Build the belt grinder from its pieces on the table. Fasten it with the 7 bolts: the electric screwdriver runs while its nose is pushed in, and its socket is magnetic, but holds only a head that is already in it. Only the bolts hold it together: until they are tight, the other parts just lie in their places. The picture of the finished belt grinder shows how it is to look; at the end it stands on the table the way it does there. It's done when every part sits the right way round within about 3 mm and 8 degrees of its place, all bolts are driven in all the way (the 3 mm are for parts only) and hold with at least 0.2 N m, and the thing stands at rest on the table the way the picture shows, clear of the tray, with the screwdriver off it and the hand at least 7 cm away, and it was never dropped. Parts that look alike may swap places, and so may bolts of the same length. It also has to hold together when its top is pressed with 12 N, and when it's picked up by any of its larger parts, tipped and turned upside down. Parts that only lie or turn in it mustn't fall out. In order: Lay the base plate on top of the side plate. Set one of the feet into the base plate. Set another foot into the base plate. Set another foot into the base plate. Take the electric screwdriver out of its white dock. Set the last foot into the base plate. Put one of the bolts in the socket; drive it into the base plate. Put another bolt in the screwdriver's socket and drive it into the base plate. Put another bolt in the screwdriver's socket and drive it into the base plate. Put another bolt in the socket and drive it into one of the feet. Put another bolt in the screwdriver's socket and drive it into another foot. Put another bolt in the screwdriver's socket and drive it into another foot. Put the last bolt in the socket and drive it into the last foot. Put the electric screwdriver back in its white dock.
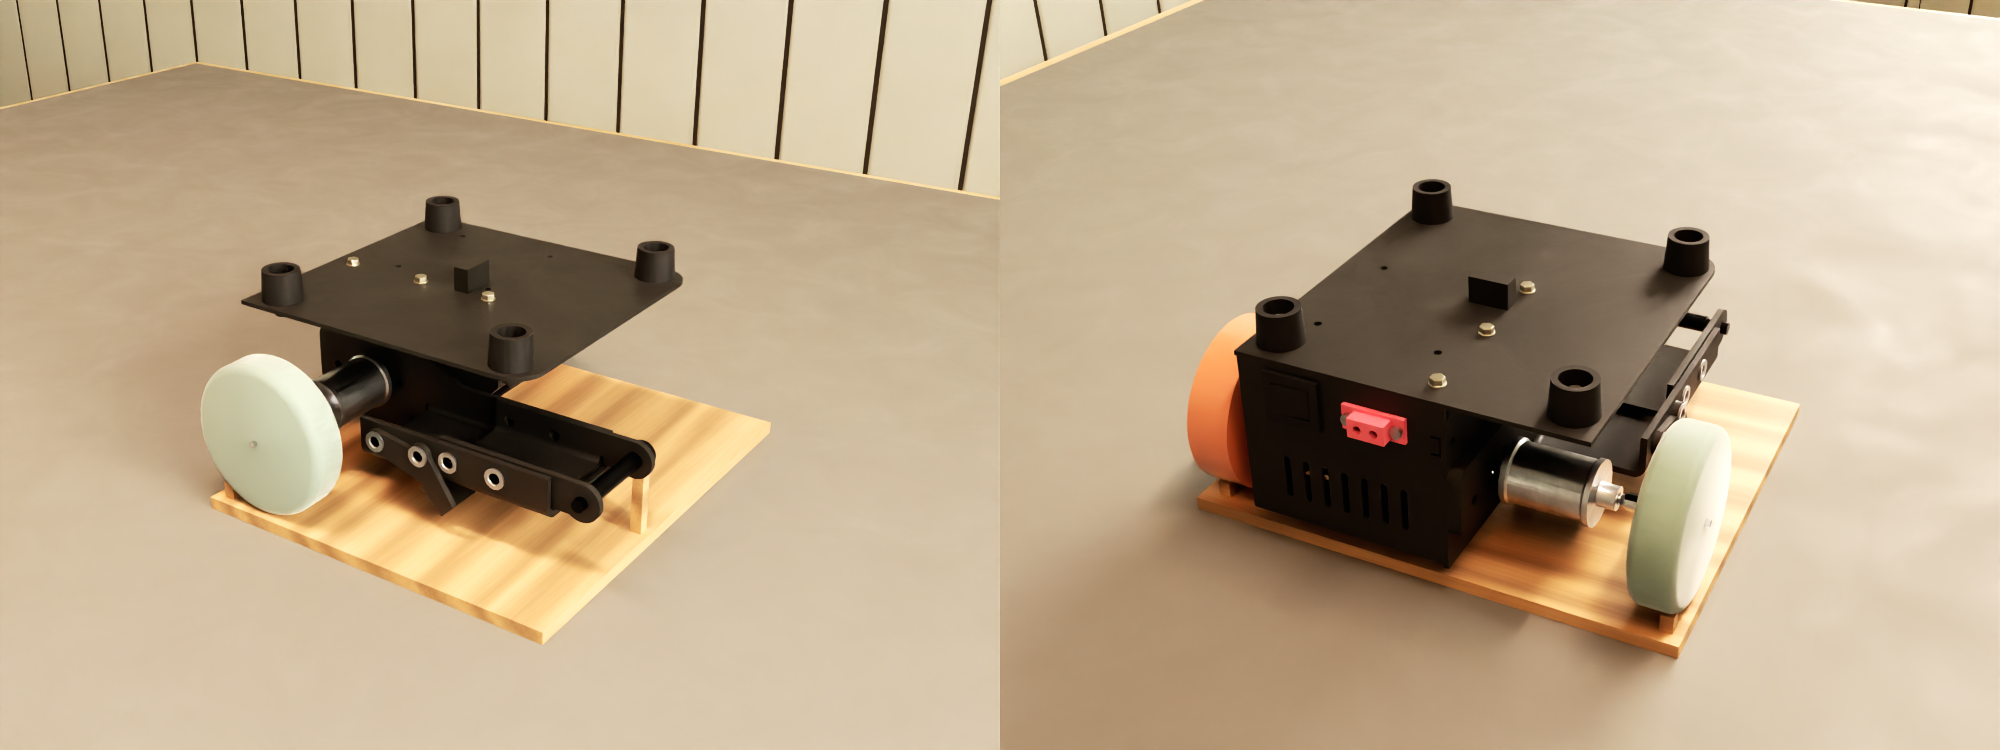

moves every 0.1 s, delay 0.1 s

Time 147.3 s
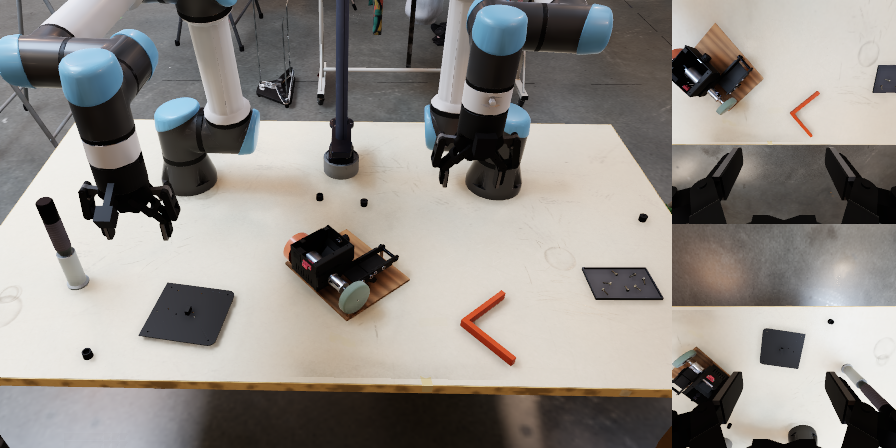C541 R419656423500600500400500502085 L559653455500600499600500498085

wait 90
R500501501500499500500 L501501501
R500507503500495500500 L507503504500499500500
R501515506500489500500 L514507508500497500500
R501527511500481500500 L525512513500496500500
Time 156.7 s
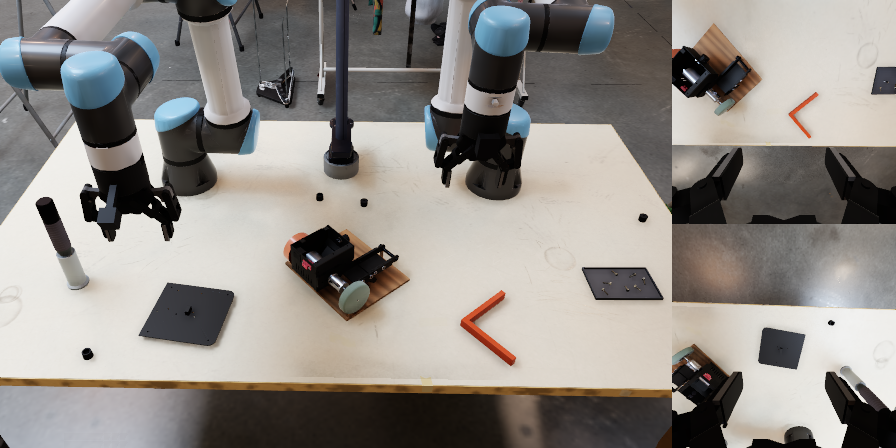C541 R419658424500600500400500496085 L561654456500600499600500499085

R502537515500475500500 L534517517500495500500
R502542517500471500500 L538519520500494500500
R502544518499469500500 L540520522500493500500
R502544518499470500500 L540520522500493499500
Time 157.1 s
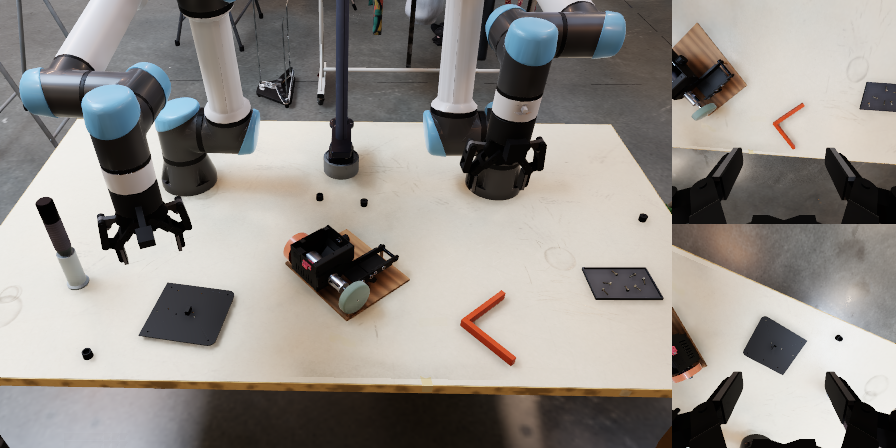C541 R419675431500600501409500458085 L576662464499600500600501507085

R503545519500469500460 L541521522500493499460
R503544519500469500460 L541521522500493499460
R502544519499469500460 L540520521500493499460
R502543518499470501485 L539519521500493499488
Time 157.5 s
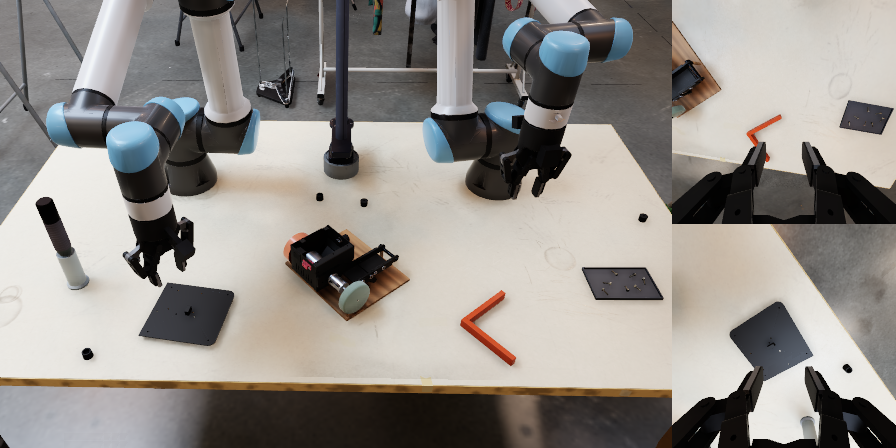C541 R421695439500600501439501421039 L594671474499600499598501518046

R502543518499471501500 L540519522500493499500
R502540516500474500500 L541520522500493499500
R502534512500481500500 L541520521501493499500
R501527507500489500500 L542519521501493499500
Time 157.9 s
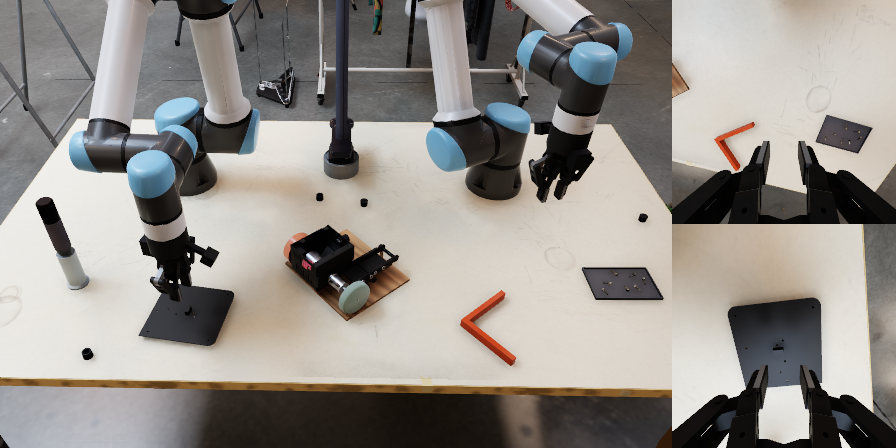C541 R421713446500600500476500403036 L612680483499600499596501528032

R500519503499495500500 L541519521500493499500
R500513501 L542520522500493499500
R500508501 L542519521500493499500
R500503500 L541519521501493499500
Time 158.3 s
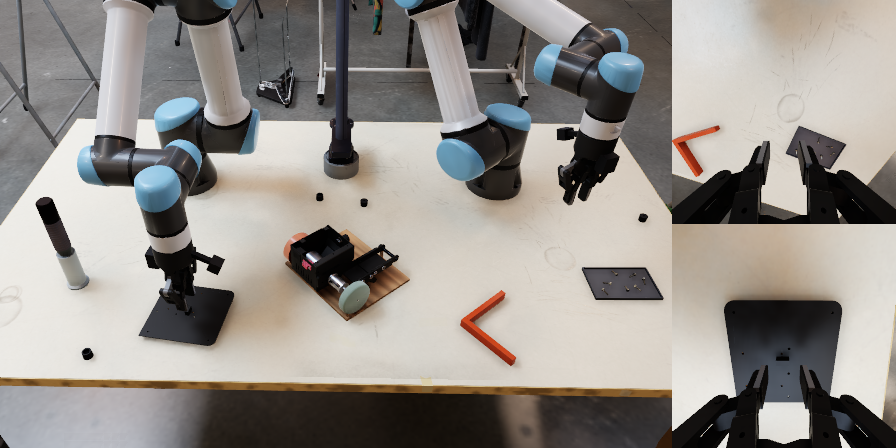C541 R422721448500600500483500401036 L630688493499600499592502538032

L542520521501493498500
L541520521500493498500
L541520521500493499500
L541520522501493499500
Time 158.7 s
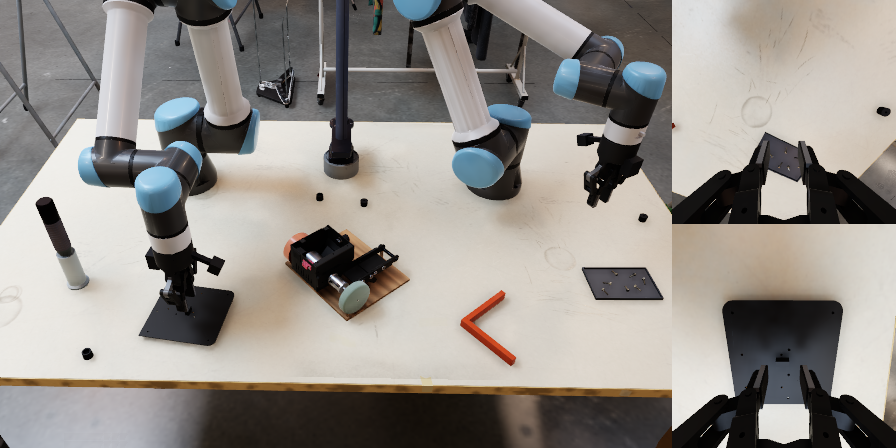C541 R422721448500600500483500401036 L648697502500600499588501548032

L542521522501493499500
L541521522500493499500
L542521522500493499500
L542519521501494499500
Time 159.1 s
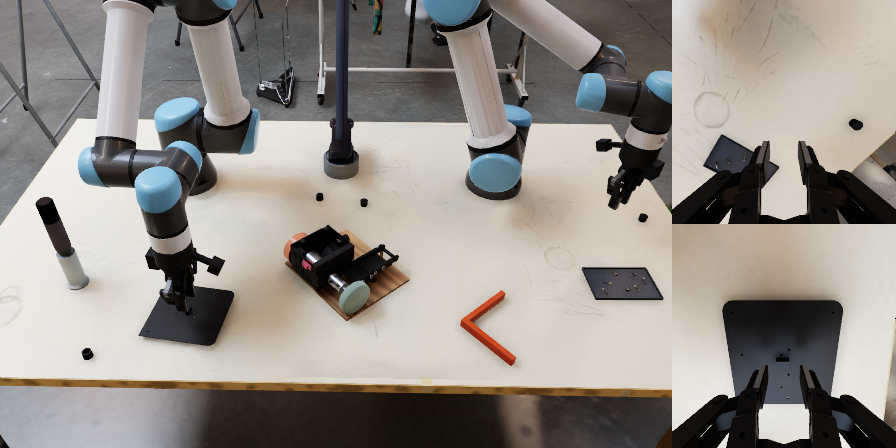C541 R422721448500600500483500401036 L666706512499600499582501557032

L542519521501493499500
L542519521500493498500
L540520521500493499500
L534520518501495499500
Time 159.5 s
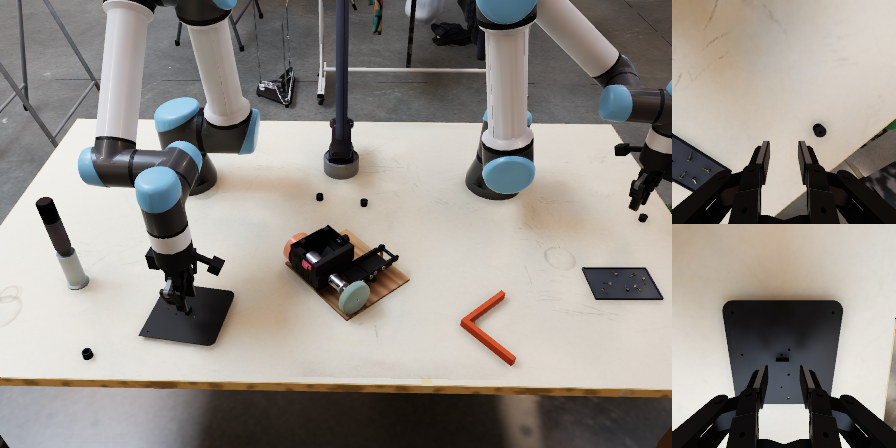C541 R422721448500600500483500401036 L684715521500600499576501565032

L526520513501496499500
L516518507
L508516503
L503512501500499498500
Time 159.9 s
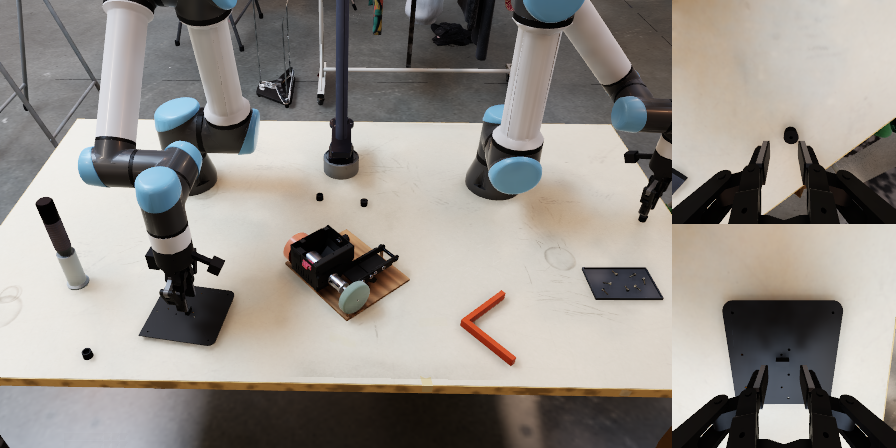C541 R422721448500600500483500401036 L694723526499600500573501569032

L501508500
L500504499
hold
L500500500
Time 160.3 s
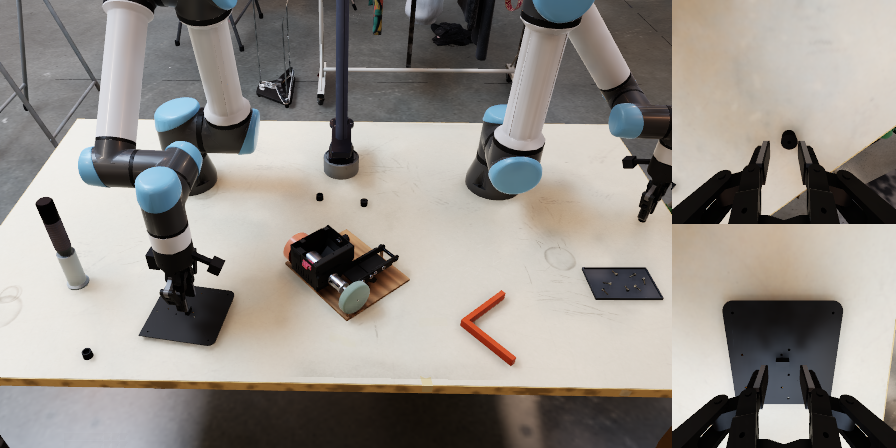C541 R422721448500600500483500401036 L694726526501600500572500569032

hold
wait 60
R500502500 L500498500499501500500
R500504500 L500496500498502500500
R499507501 L501495501494506500500
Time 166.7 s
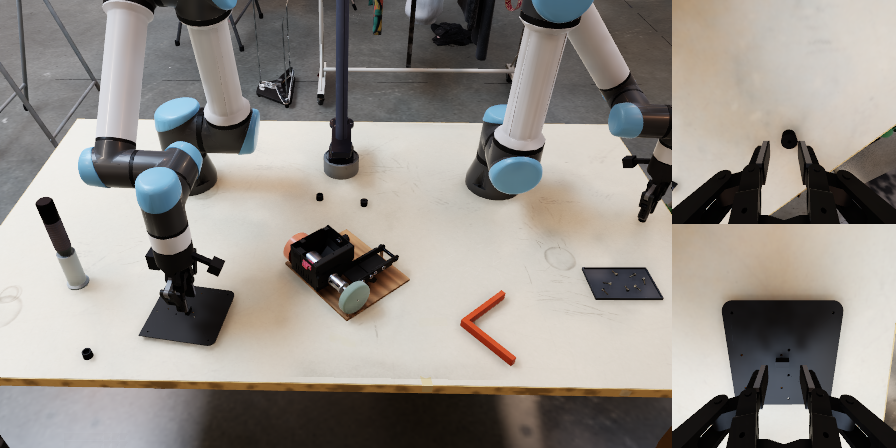C541 R422722448500600500483500401036 L694726526501600499573500569032

R499511501 L501497502489511500500
R500513501 L500500503485515499500
R500511501 L500502503481518497500
R500508500 L501503503480520495500
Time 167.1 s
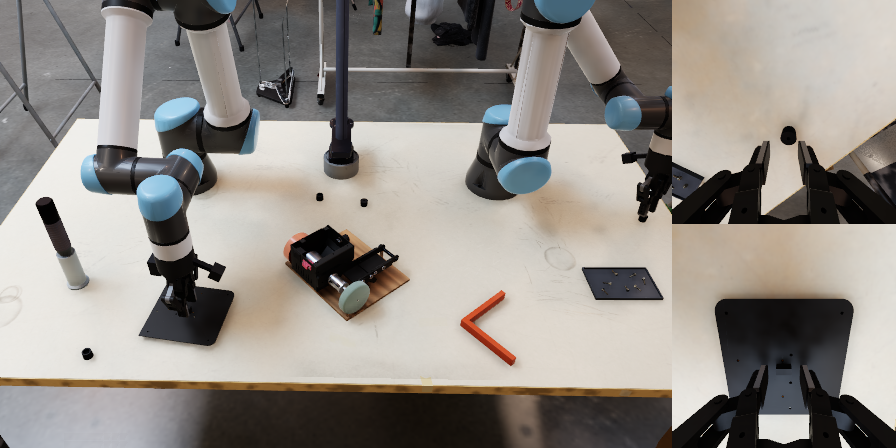C541 R421726448500600500483500401036 L694725527500598481584510553032

R500506500 L501503503479520494500
R500503500 L500504503479519493500
R500501500500500500464 L501504503480517491500
L501503503480516490500
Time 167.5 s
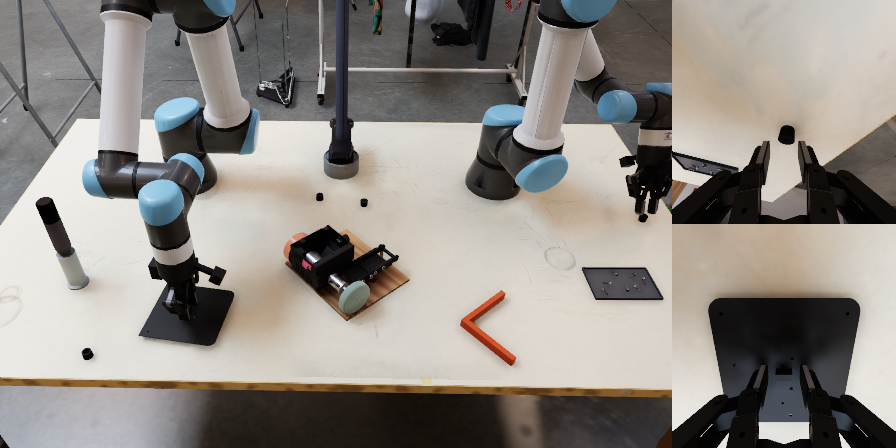C541 R421728448500600500483500401035 L695726528500588452597512522032

L501503504481515490500
L501502503485512491500
L500501502490508494500
L500501501495504497500
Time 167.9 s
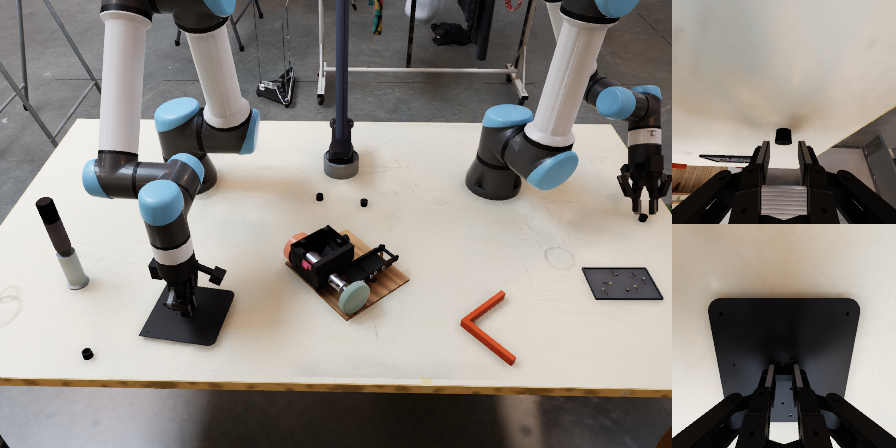C541 R421728448500600500483500401017 L695727530500573432600501501032

hold
L500500500499500500500
hold
L500500500500500500500
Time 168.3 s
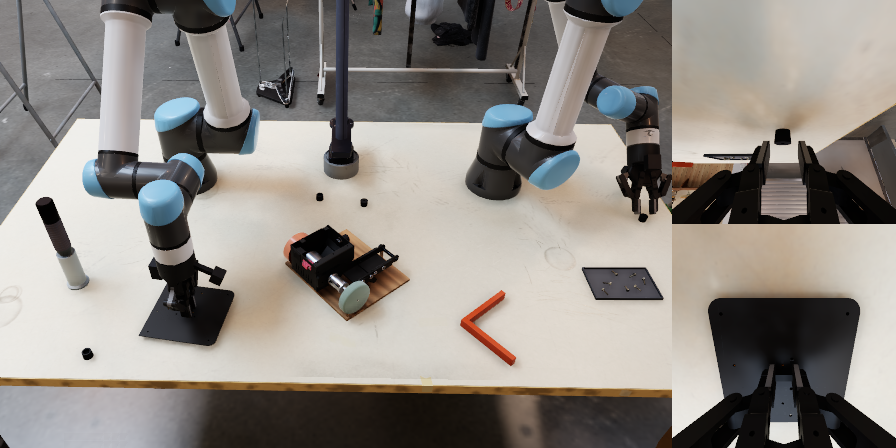C541 R421728448500600500483500401017 L695727530499570429600499498032

hold
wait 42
L499502499
L499504499
L499505498
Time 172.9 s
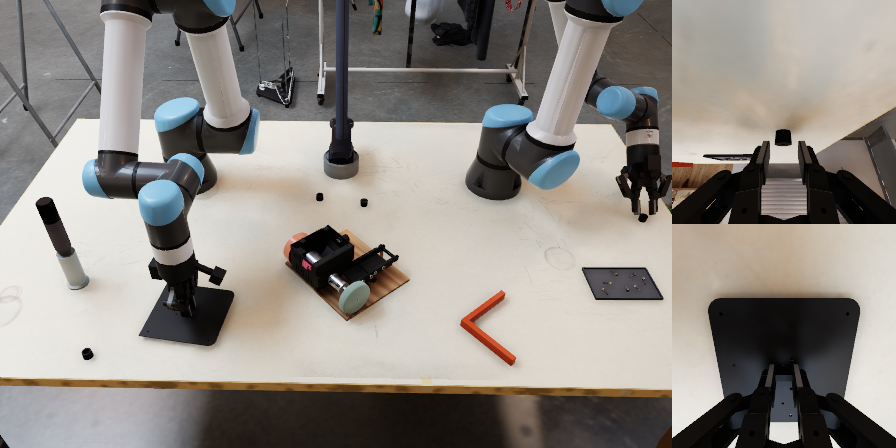C541 R421728448500600500483500401017 L695728530499571429600499498032

L500504498
L500503499
L500503500
L500503500
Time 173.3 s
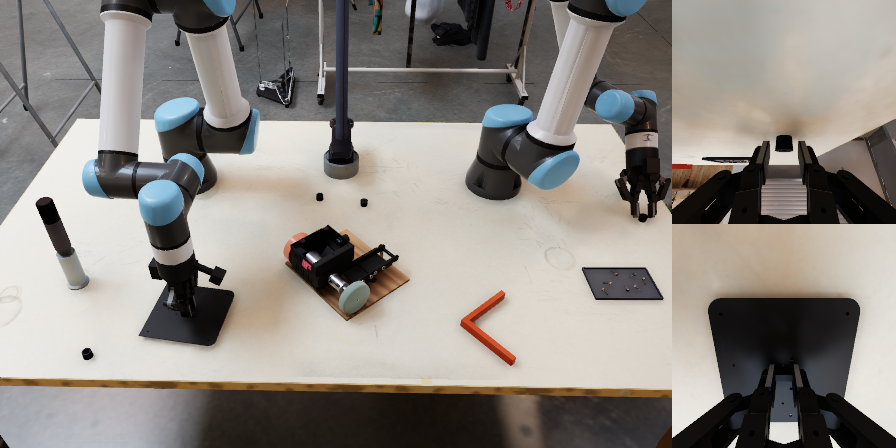C541 R421728448500600500483500401017 L695730529499571429600499498032

L500503500
L500503500
L500500500
hold
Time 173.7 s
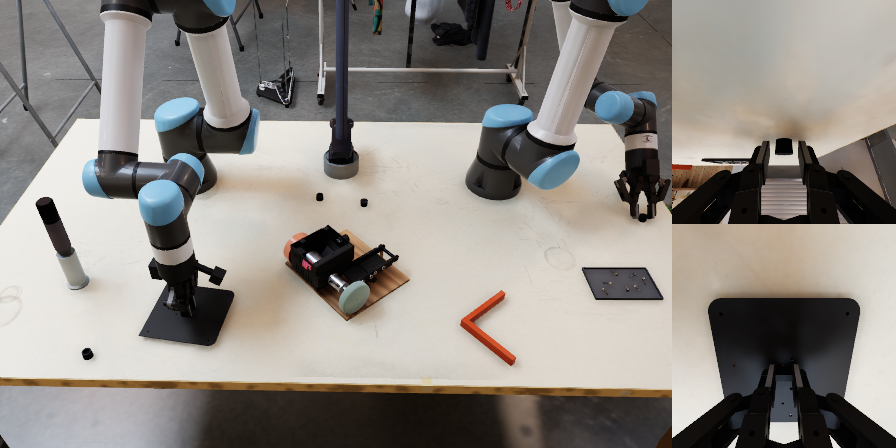C541 R421728448500600500483500401017 L695731529499570429600500498032

hold
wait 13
R500498500 L500500501
R500494500
R500487500 L500500502500500500468
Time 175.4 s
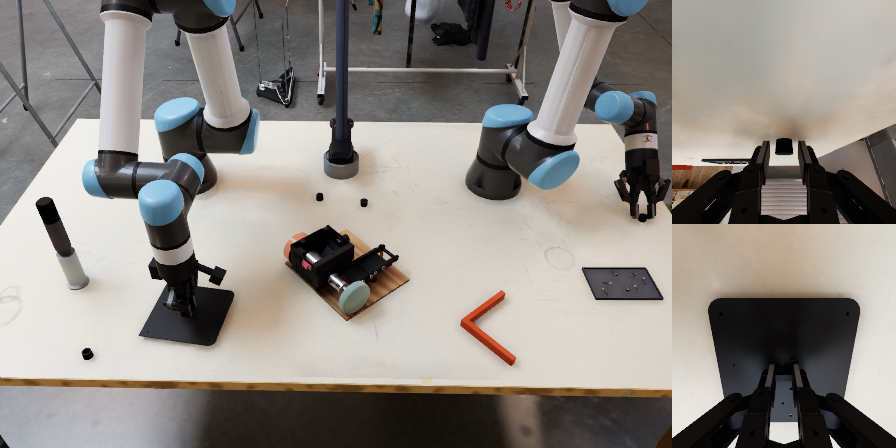C541 R421728448500600500483500401017 L695730529499571429600499498032

R502478501500499500500
R506472502500498500500
R512468504500496501500
R517467506501495501500
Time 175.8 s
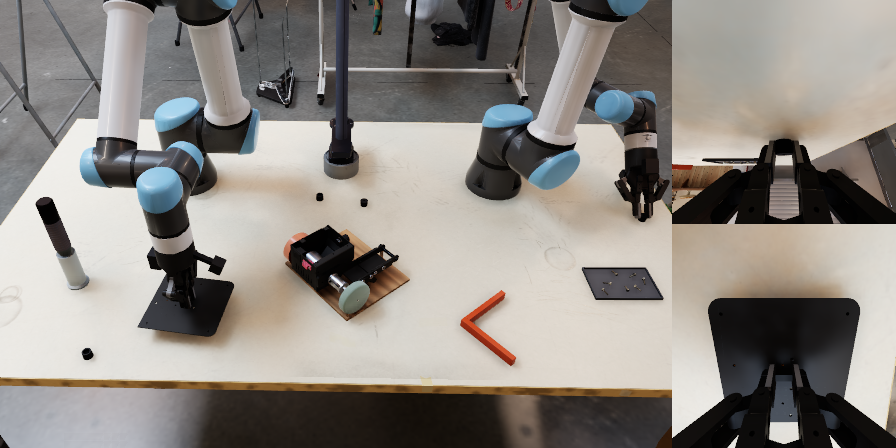C541 R423720449500600499485499401017 L695730530499570429600500498018

R521465507501494500500
R522465508500494499500
R523464509500494500500
R523464509501493500500
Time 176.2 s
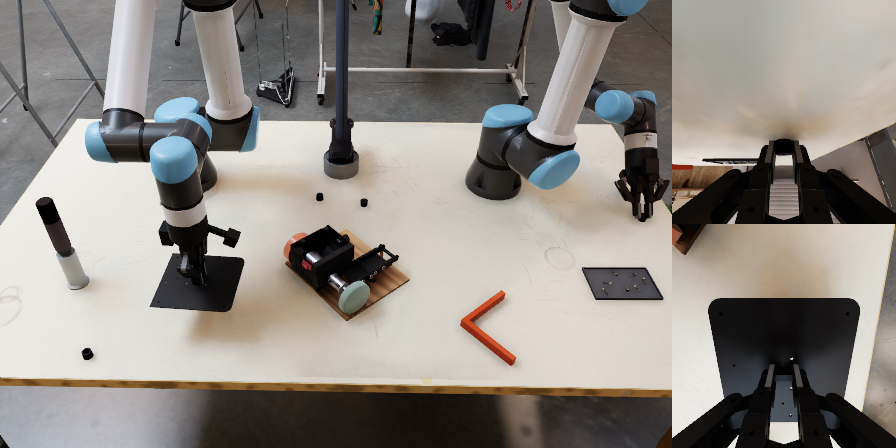C541 R431706452500600500493500400017 L695730530499571429600500498018

R523466509501493500500
R526471510500493499500
R530478511500492499500
R534487512500490500500
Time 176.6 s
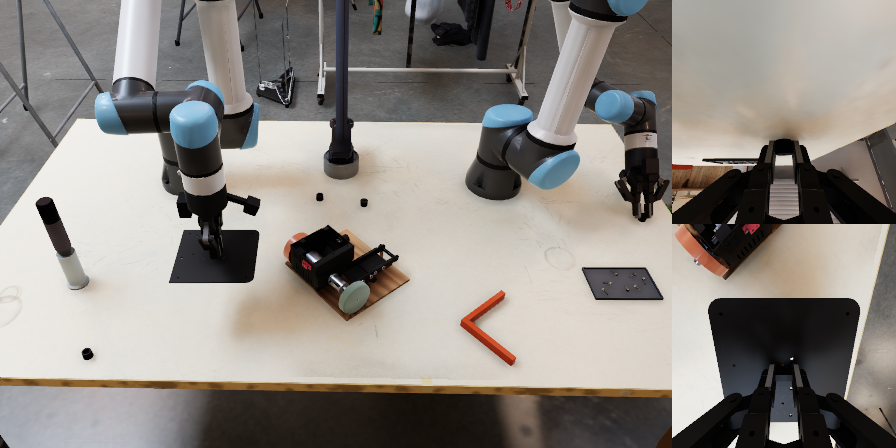C541 R441692456500600500503500400017 L695730530499571429600500498018

R537494514500489500500
R539498515500489500500
R540499515500489500500
R541499515501489499500
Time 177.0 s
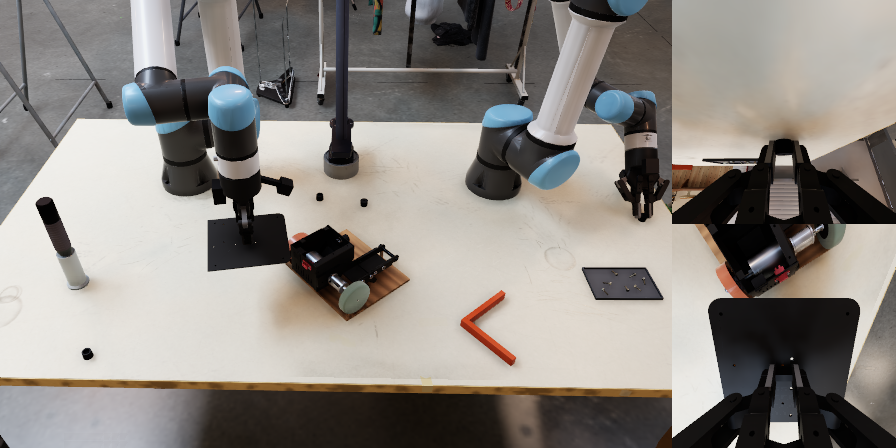C541 R457688462499600500519500402017 L695730530499571429600500498018

R540499515501489499500
R540499515500489499500
R540500515500489499500
R538503515500489500500
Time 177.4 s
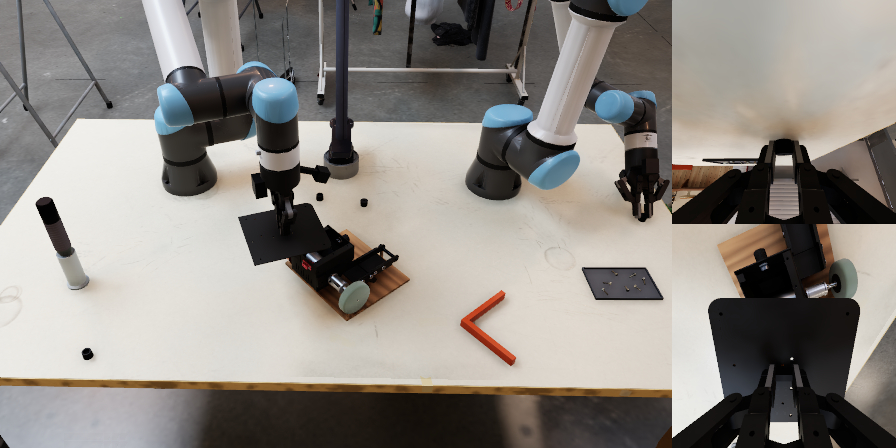C541 R475688469499600500535500406017 L695730530499571429600500498018

R538507514500489500500
R538510514500489499500
R537513514500490499500
R534513512500491499500
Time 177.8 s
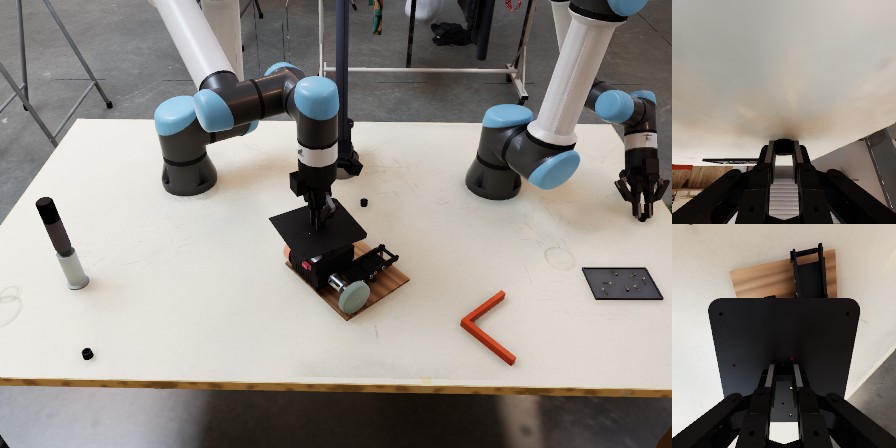C541 R492692476499600500551501414017 L695730530499571429600500498018

R528515511500492499500
R520516507500494499500
R511517504
R504515501500499500500
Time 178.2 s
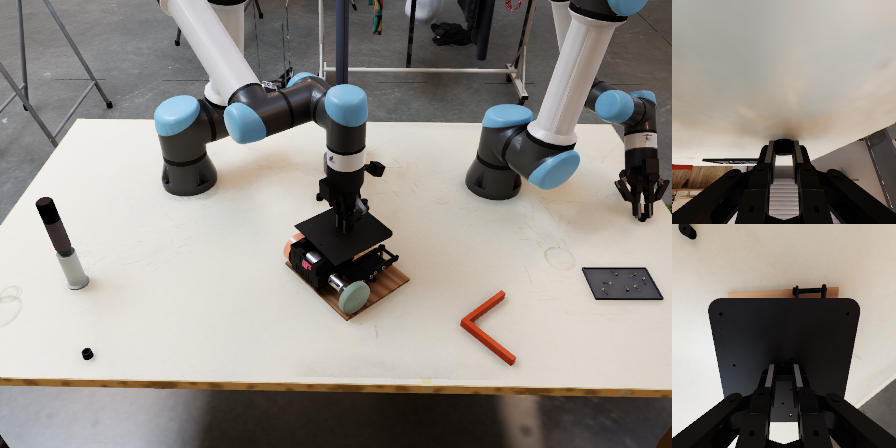C541 R505699480500600500561500421017 L695730530499571429600500498018

R500511500
R499507500
hold
hold
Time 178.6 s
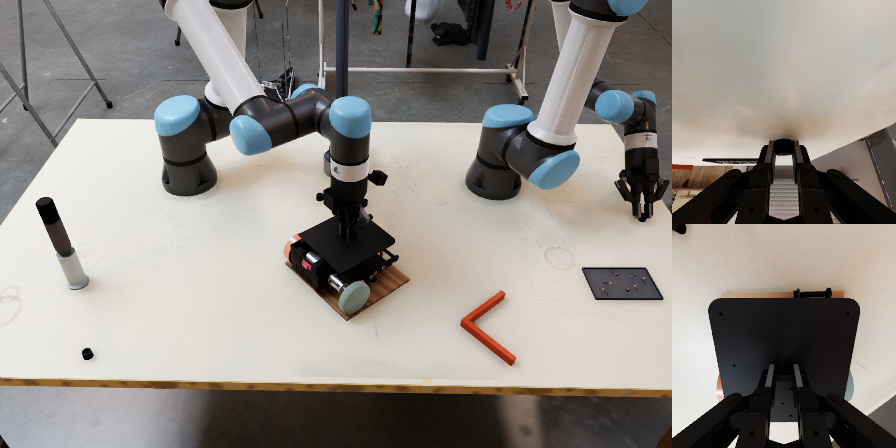C541 R506704481500600500562500421017 L695730530499570429600500498018

hold
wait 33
R499499499 L501500500
R496499497500499500500 L501498500
R493500496 L500496499502500500500
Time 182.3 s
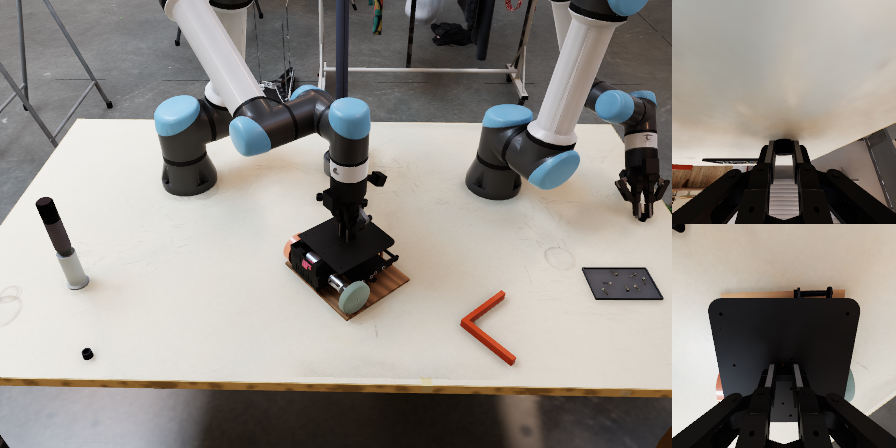C541 R505704480500600500562500421017 L695730530499571429600500498018

R492500495500499500500 L500494499506500500500
R492501495499498500500 L500495499510500500500
R494501497 L500497498513501500500
R497502499 L500500497516500499500
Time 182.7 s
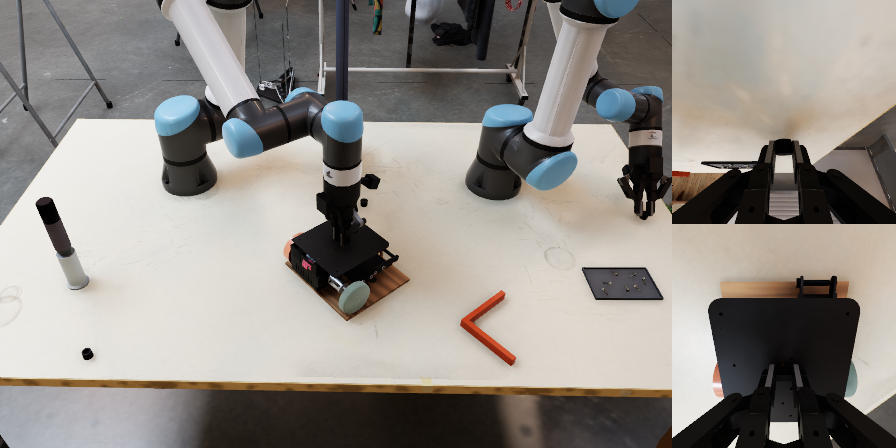C541 R502705478500600500564500423017 L695728529499578437600500498018

R500504499 L500501498518500499500
R500505499 L499500498518500499500
R500504500 L499500498518500500500
R500502500 L500500498518500500500
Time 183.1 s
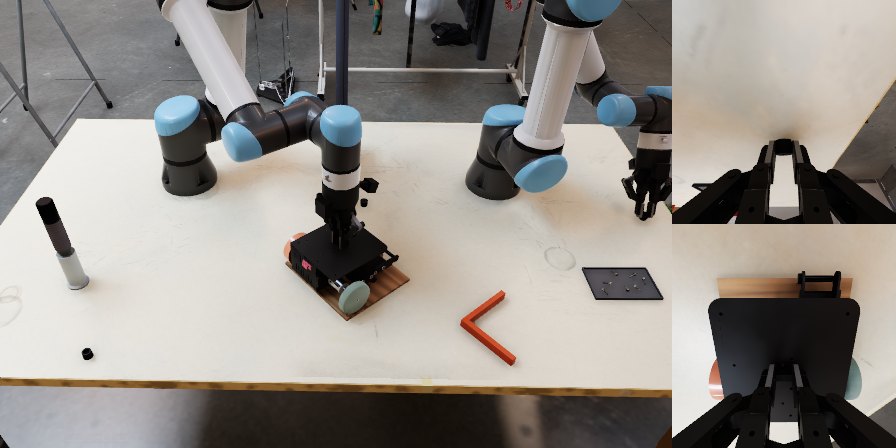C541 R501707478500600499564500423017 L695728528500591459600499498018

L500500498518500499500
R500500500 L500500499517500499500
L500500499517500500500
L500500498518500500500
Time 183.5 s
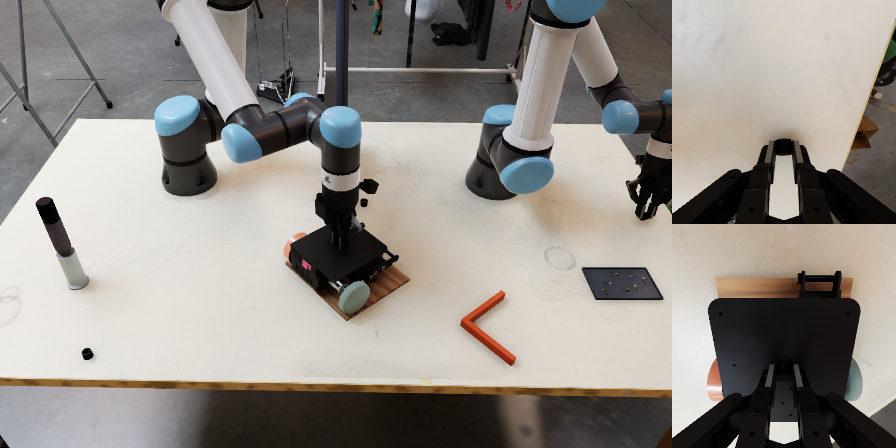C541 R501708478500600499564500423017 L695728528500599484600500498018

L500500498518500499500
L500500498517500500500
L500500498518500500500
L499500498518500500500
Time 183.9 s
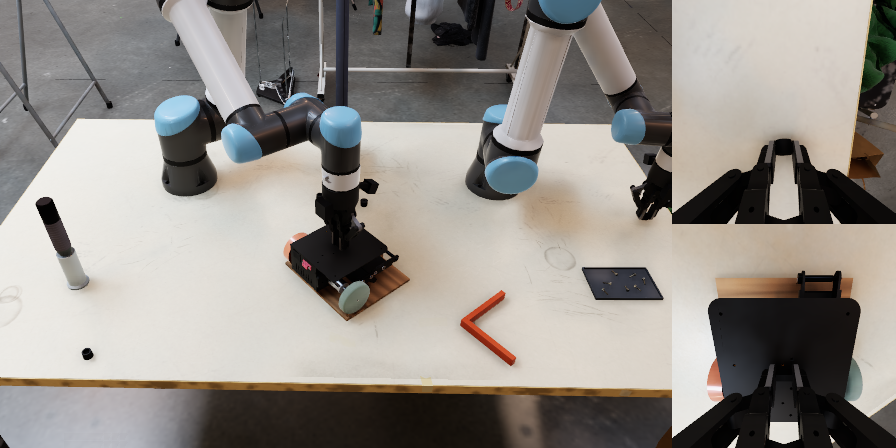C541 R501708478500600499564500423017 L695728527500599511600500498018

L500500498518500499500
L500500499517500500500
L500500499517500500500
L500499498518500500500
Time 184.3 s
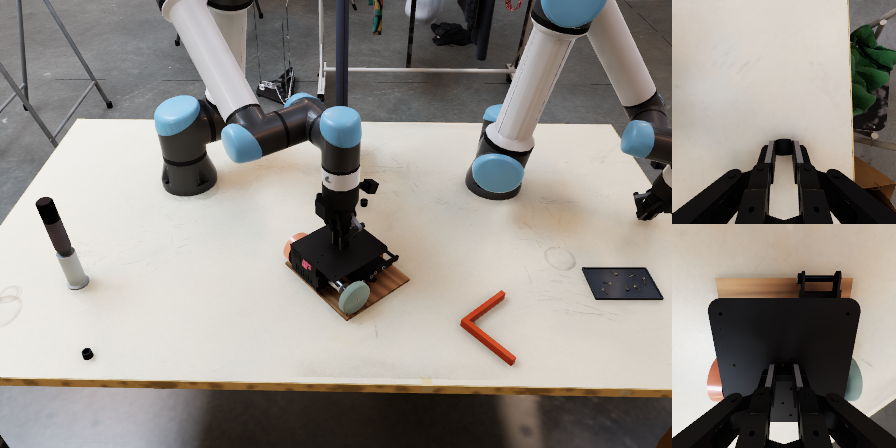C541 R501708478500600499564500423017 L695728526501593537600500498018

L500499497518500500500
L500499498516501500500
L500501498514501500500
L500502499511500500500
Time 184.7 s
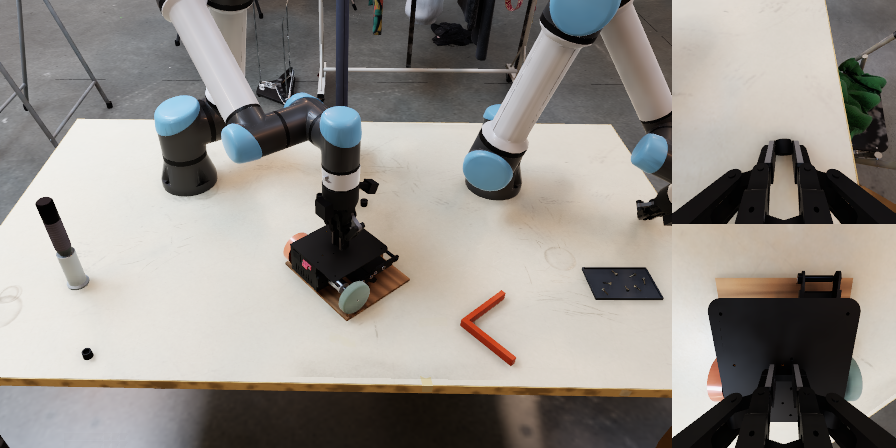C541 R501708478500600499564500423017 L694728525501581559600500498018

L500503499506500500500
L500502500502500500500
L500501500
hold
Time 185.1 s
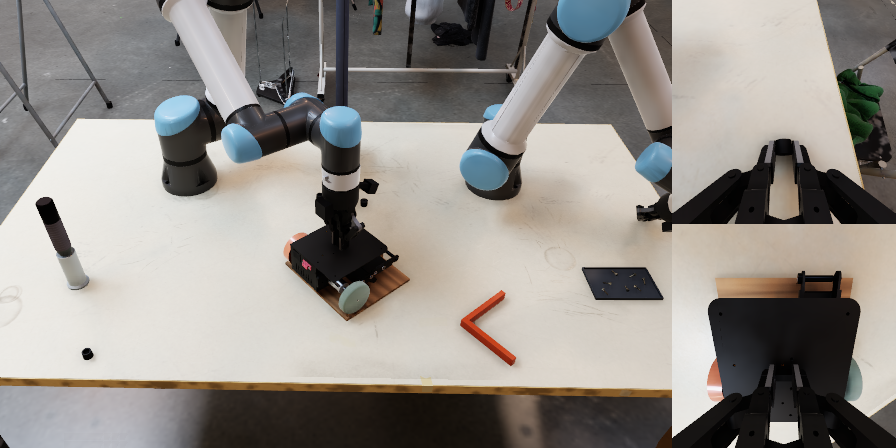C541 R501708478500600499564500423017 L695729525501576565600500498018

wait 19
L500501500
hold
L500502500
L500502500
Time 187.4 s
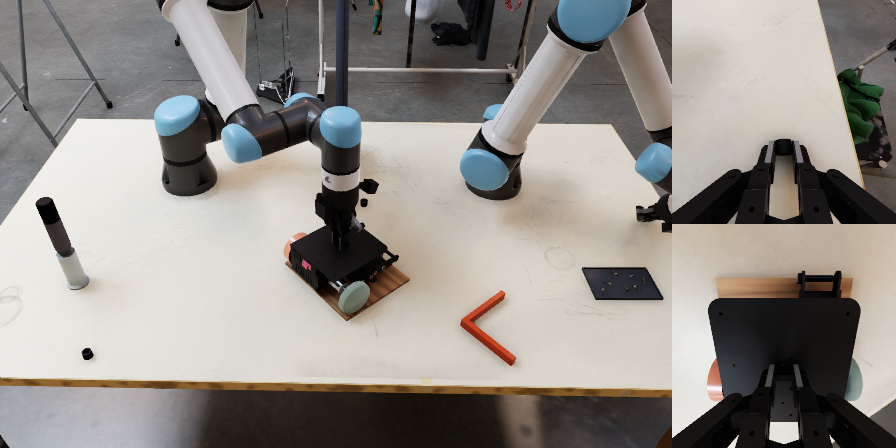C541 R501708478500600499564500423017 L694729525501576565600500498018

L500503500
L500502500
L499502500
R500499500 L500500500
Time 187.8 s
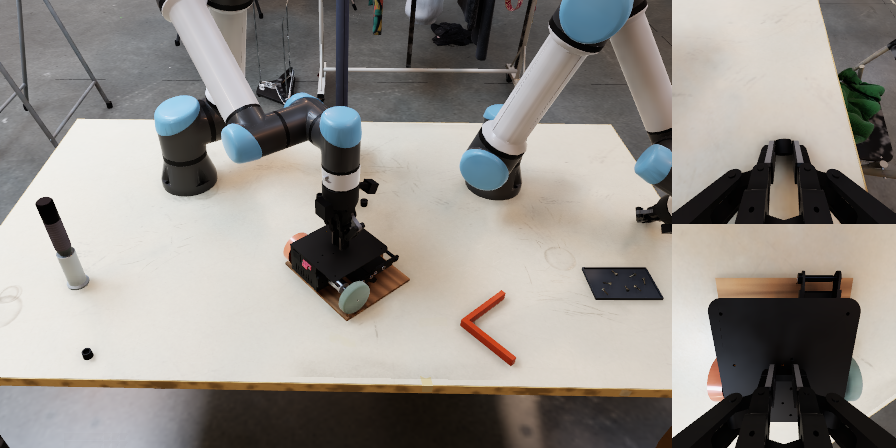C541 R501708478500600499564500423017 L695730525502576565600500498018

hold
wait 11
R500500500500500500515 L500500500500500500515
L500500500500500500514
hold
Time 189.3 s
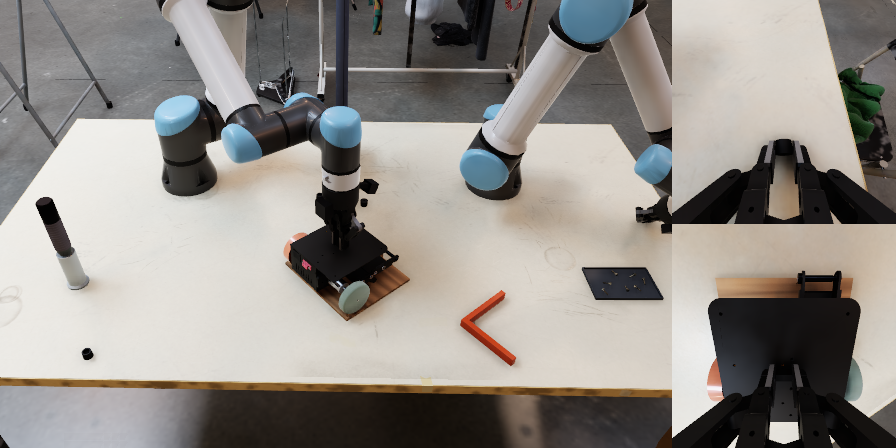C541 R501708478500600499564500423019 L695730525501576565600500498029

hold
hold
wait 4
R500498500 L500499500499500500500
R500494501 L500497501497500500500
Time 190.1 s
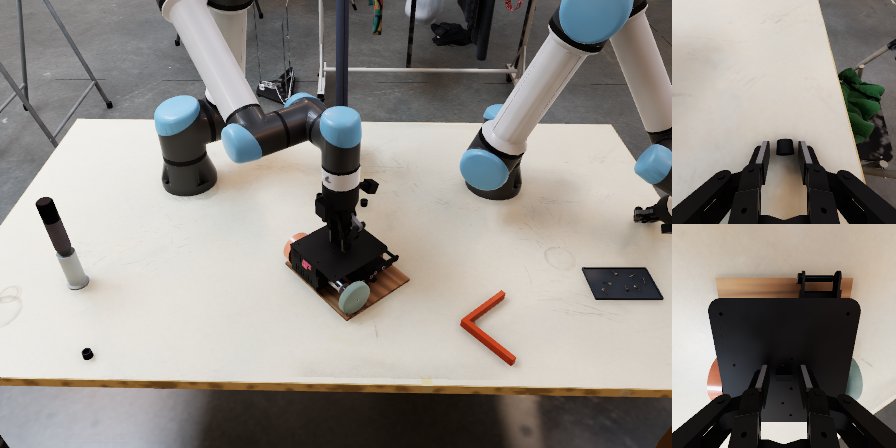C541 R501708478500600500564500423033 L695730525501576565600500498032

R499489508 L500496501493500500500
R497485516 L500497502488500500500
R495485528500499500500 L500498503484500500500
R493489540 L500499503482500500500
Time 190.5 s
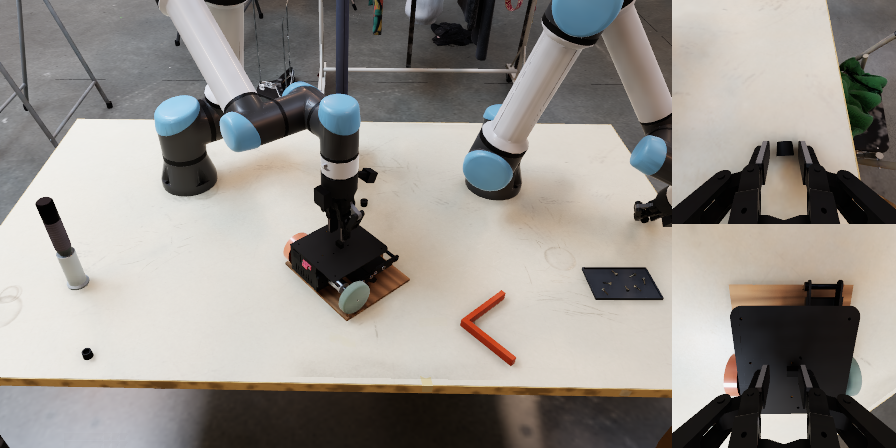C541 R500702483500600499564499423032 L695729525501584554600500498032

R491493547500498500500 L500500502481500500500
R490496549 L500500502480500500500
R490498549501499500500 L500500503480500500500
R491499550501498500500 L500499503481500501500
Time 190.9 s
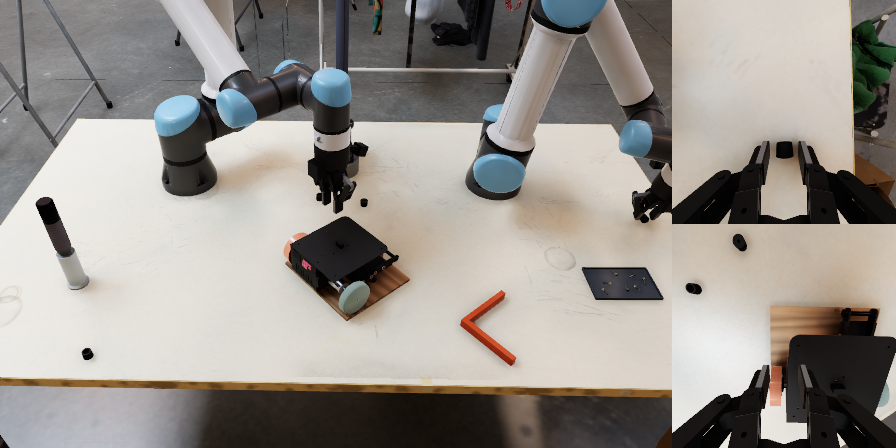C541 R496700504500600499566499424032 L695729527501596528600499498032

R491500550 L500499503481500501500
R491502549501498501500 L500499503480500500500
R492509547 L500499503480500500500
R492517544501499500500 L500499502480500500500
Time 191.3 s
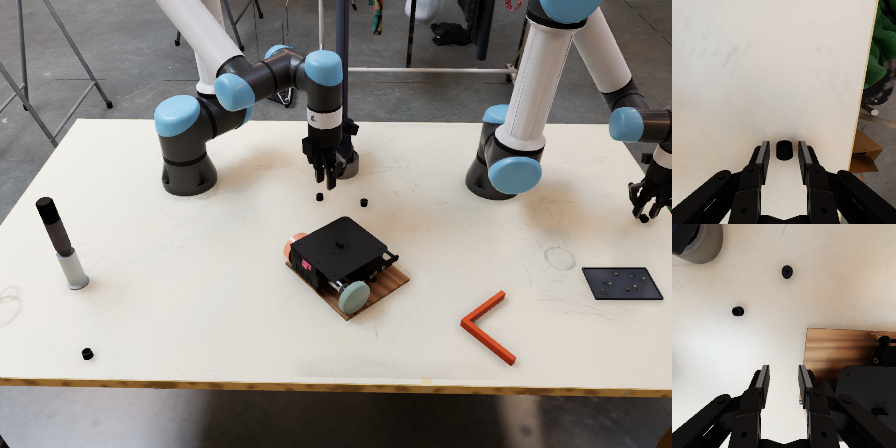C541 R492700525500600499568499426032 L695728528500600499600500498032

R492526539501499500500 L500499502481500501500
R493534535 L500499503482500501500
R495535530500499500500 L500499503486500500500
R496533524 L500499501491499500500
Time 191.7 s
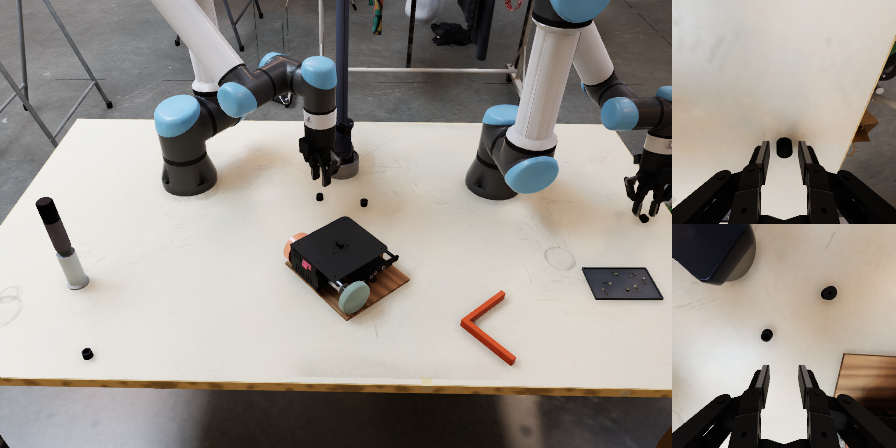C541 R489713542500600500568500427032 L695728529500596472600499498032

R497528516 L500499501495499500500
R498522508 L500500501498500500500
R500515502
R500510500
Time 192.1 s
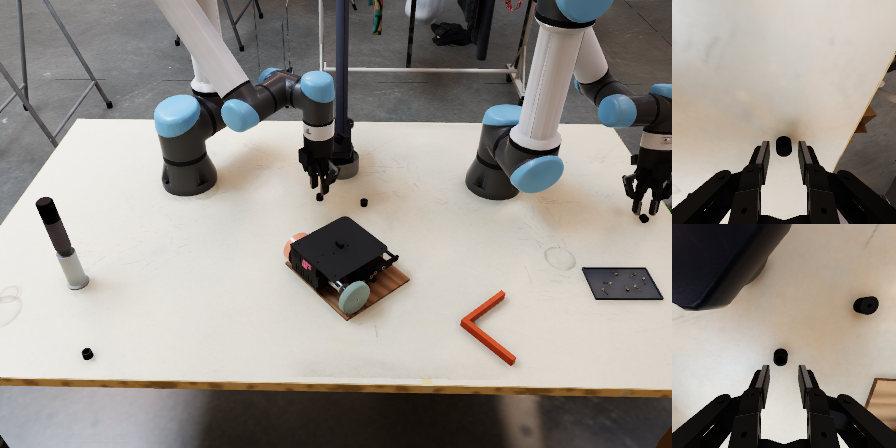C541 R488724548499600500569500428033 L695728529500594466600499498032

R500505500
R500502500500499500500
hold
hold
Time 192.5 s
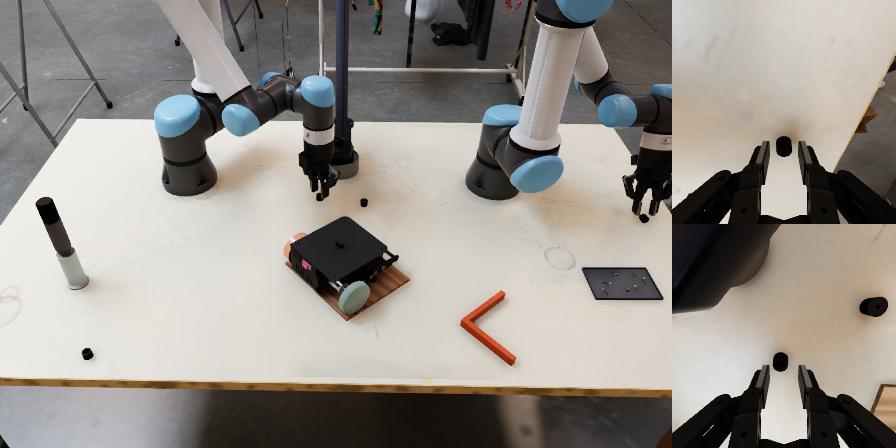C541 R488726548500600500570500428032 L695728529500594466600499498032

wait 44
L500501500
L500503499
L500504498
L500505498
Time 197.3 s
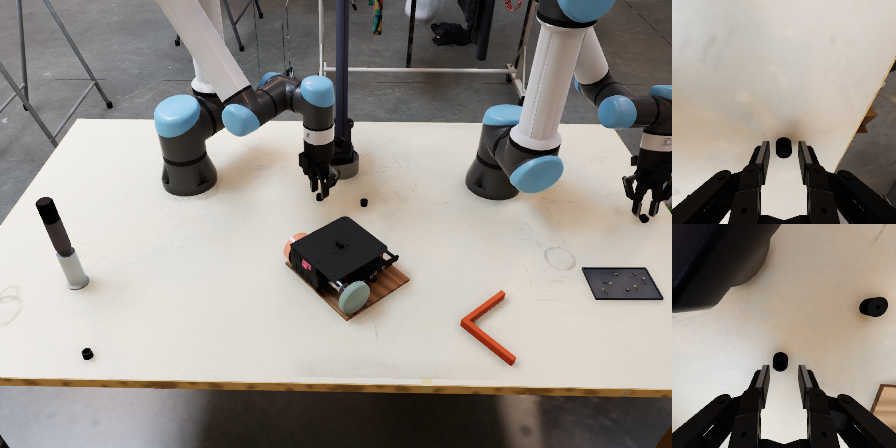C541 R488726548500600500570500428033 L695728529500594466600499498032

L500504499
L500503499
L500503500
L500503500
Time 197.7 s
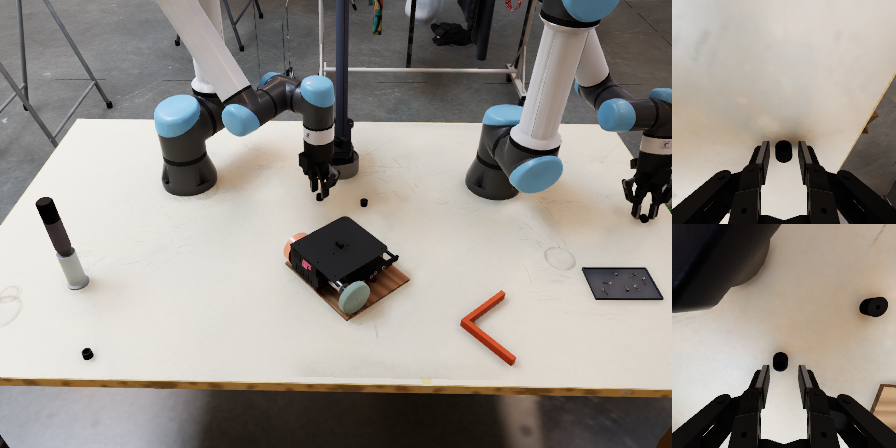C541 R488726548500600500570500428033 L695730528500594466600499498032

L500503500
L500502500
L500500500
hold
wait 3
